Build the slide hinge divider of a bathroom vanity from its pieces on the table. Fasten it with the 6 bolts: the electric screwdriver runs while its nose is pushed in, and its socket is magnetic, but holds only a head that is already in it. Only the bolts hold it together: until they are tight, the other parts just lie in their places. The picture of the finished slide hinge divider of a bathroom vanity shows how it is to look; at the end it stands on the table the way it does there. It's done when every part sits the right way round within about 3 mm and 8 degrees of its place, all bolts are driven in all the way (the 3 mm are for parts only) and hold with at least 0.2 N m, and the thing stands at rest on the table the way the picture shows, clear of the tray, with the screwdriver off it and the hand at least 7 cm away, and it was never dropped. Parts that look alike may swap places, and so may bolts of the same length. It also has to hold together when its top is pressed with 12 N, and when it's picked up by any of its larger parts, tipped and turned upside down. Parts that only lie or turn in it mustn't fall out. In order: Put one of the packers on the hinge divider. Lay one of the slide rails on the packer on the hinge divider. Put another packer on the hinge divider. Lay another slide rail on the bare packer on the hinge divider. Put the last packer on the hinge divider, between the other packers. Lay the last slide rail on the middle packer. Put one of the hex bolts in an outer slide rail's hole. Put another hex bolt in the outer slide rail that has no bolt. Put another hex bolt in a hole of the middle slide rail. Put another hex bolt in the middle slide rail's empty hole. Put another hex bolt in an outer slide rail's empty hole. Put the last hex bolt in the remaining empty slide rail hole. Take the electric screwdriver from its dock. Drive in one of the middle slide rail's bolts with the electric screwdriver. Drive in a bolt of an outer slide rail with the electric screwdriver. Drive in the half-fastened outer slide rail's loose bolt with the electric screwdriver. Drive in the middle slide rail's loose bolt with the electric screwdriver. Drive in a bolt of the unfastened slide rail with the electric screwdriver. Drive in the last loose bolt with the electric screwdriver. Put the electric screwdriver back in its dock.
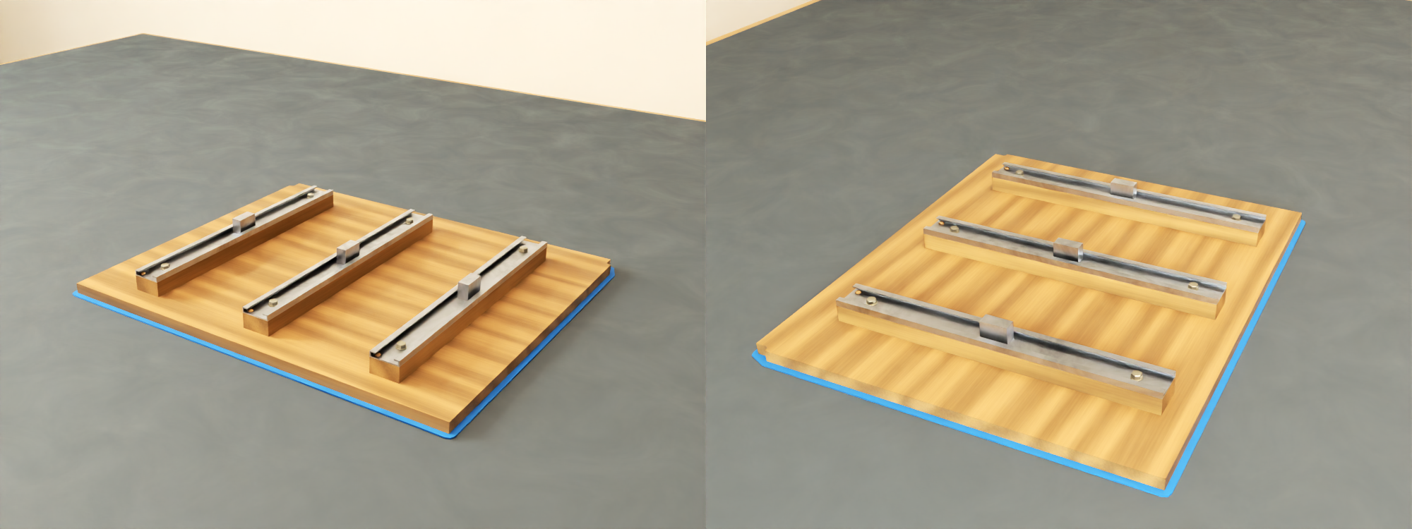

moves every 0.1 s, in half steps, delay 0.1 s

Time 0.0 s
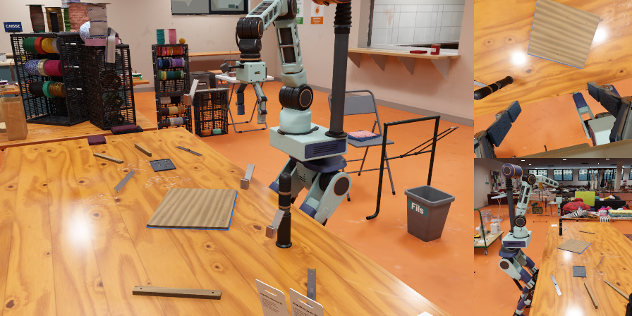C518 R510575579499600500459500591138e543488659

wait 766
B500499500
B501496500
B503492500
B504487500
B505483500
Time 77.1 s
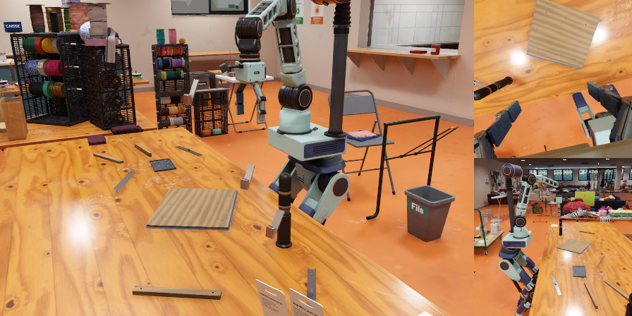C518 R509575581498600500459500591138e541488661

B506479500
B507476500
B507473500
B508470500
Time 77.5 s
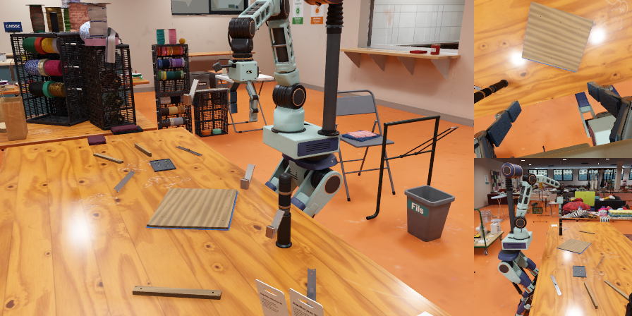C518 R503575587499600500459500591138e535488668

B509467500
B510466500
B511464500
B511463500
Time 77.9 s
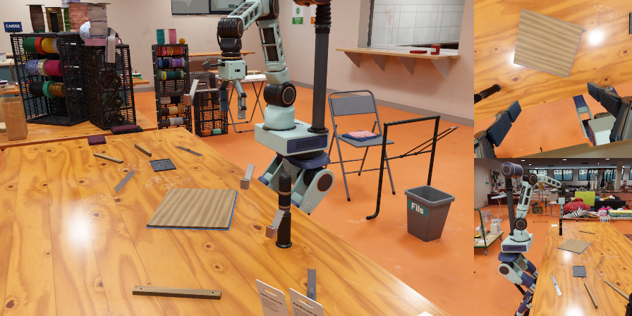C518 R493575599499600500459500591138e526488679

B511462500
B510462500
B510462500
B511463500
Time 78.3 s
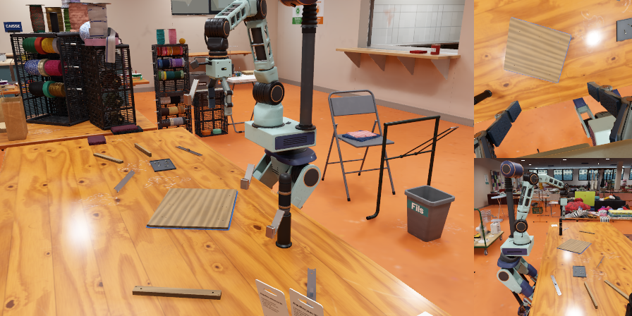C518 R482575612499600500459500591138e515488692

B511464500
B510466500
B509468501
B508471501
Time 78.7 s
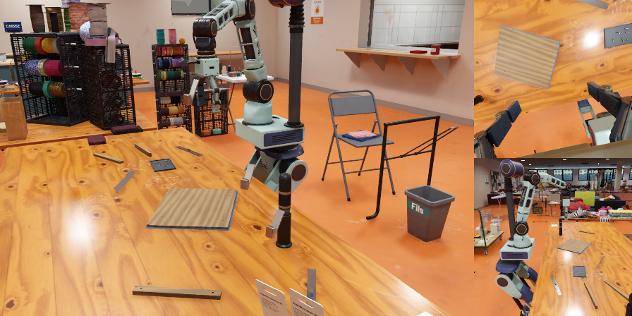C518 R471575624499600499459500591138e504488704

B507474500
B506478499
B505481500
B505484500
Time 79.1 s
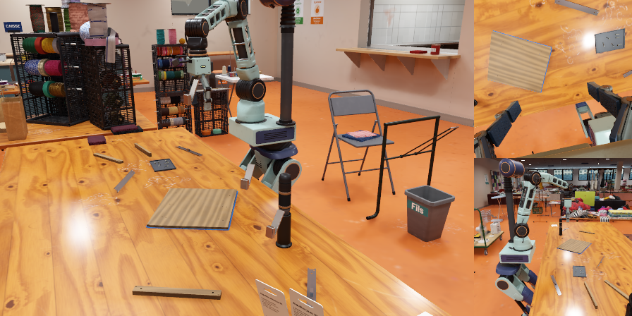C518 R464575633499600499459500591138e497488713

B504488500
B502493500
hold
hold
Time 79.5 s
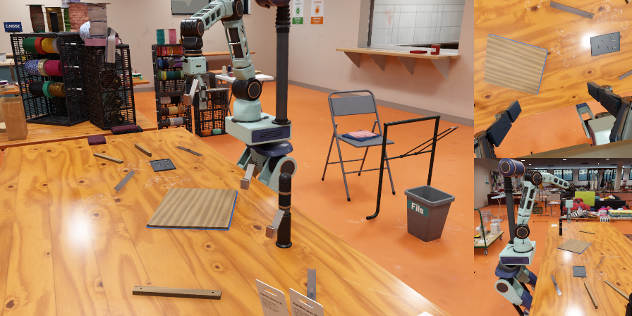C518 R460575637499600499459500591138e493488717

hold
hold
hold
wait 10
R498500501500500500460
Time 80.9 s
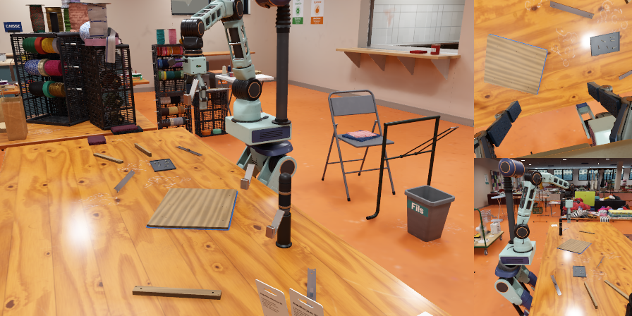C518 R460575637499600500459500591138e493488717

R490504506500502500460
R480510516500506500460
R460520527500510500460
R443528540500514500460
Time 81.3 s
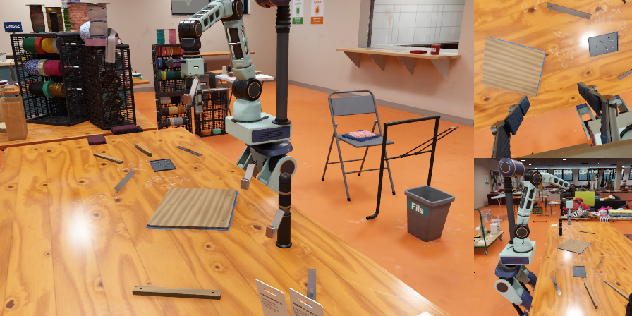C518 R457577640499600500461500592100e493488718

R430536553500520500460
R422538559500522500460
R419540561500520500500
R420542559500522500500
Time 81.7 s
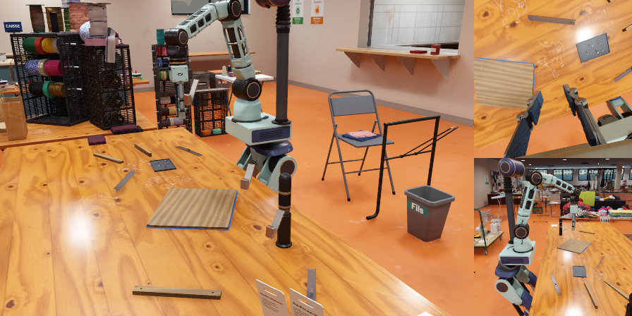C518 R441585651499600500475500597041e490489720

R422540557500522502500
R422540557501522502500
R422542557501522502500
R420542559500522500500
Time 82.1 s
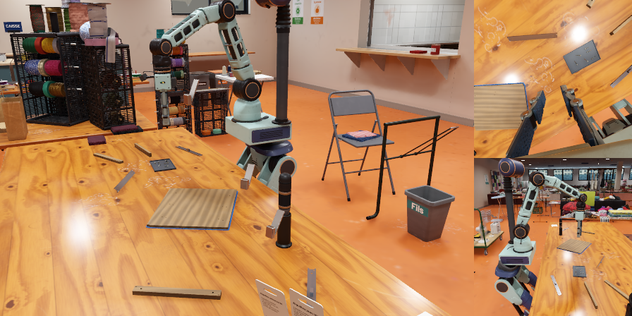C518 R424594664499600500491500600038e484490721

R421540561500520500500
R421540563500520502500
R421542561500522502500
R421544561501522502500
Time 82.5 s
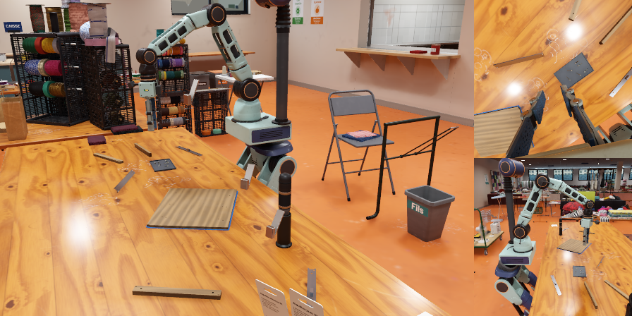C518 R407603677499600500507500600038e474494721

R417544560501522502500
R420538559500522502500
R419538561500522502500
R422538559500522502500
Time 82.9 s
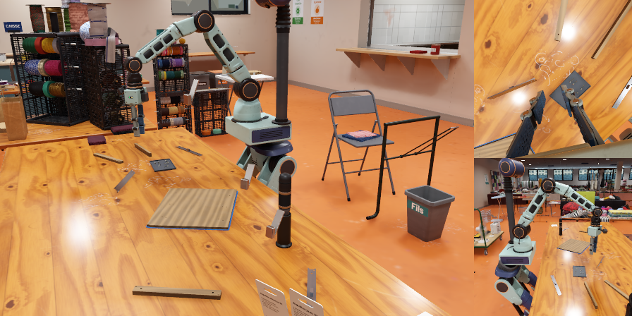C518 R390612691499600500524500597038e462500722

R418540558500522500500
R416540558502520500500
R418542558501520502500
R420540557500522502500
